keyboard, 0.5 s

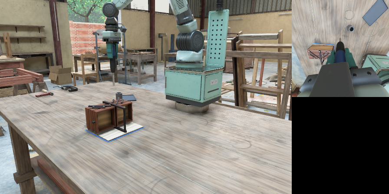R -176 77 1146, 0 100 -1, 50 1 87, 31. Camera 389, 0 26 97, 100 1 0

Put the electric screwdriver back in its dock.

> d14 f57 w74 e15 x31
